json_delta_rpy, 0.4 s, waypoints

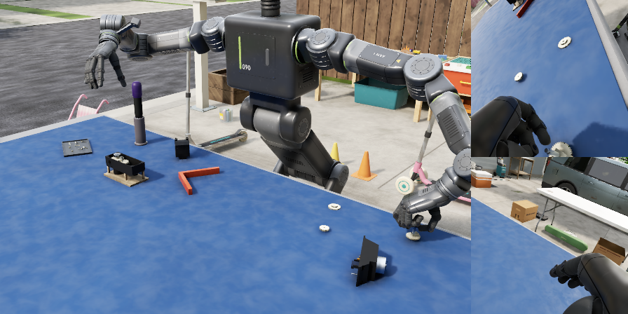R 481 -240 1053, 9 41 -91, 94 26 21, 96, tips 15 -12 123, 21 106 124, 4 106 125, -13 107 122, -28 104 102. L 262 649 784, 0 -1 -100, -36 93 0, 6, tips 17 -32 107, 18 -63 108, 6 -43 74, -10 -40 66, -22 -39 60. Base. Camera 1367 1030 1423, -70 -61 -38, -66 75 0

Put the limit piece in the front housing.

{"right": {"position": {"x": -0.1, "y": -0.1, "z": 0.0}, "thumb": {"thumb_x": -0.1, "thumb_y": 0.1, "thumb_z": 0.0}, "index": {"index_x": 0.0, "index_y": -0.1, "index_z": 0.0}, "middle": {"middle_x": 0.0, "middle_y": -0.1, "middle_z": 0.0}, "ring": {"ring_x": 0.0, "ring_y": -0.1, "ring_z": 0.0}, "little": {"little_x": 0.0, "little_y": -0.1, "little_z": 0.0}}, "left": {"position": {"x": 0.4, "y": 0.2, "z": -0.5}, "grip": 0.00, "thumb": {"thumb_x": 0.0, "thumb_y": -5.0, "thumb_z": 0.0}, "index": {"index_x": 0.0, "index_y": 5.0, "index_z": 0.0}, "middle": {"middle_x": -0.1, "middle_y": -0.1, "middle_z": -0.3}, "ring": {"ring_x": -0.1, "ring_y": -0.1, "ring_z": -0.2}, "little": {"little_x": 0.5, "little_y": -0.1, "little_z": -0.4}}, "base": {"forward": -0.2, "left": -0.2, "turn_left": 0.0}}
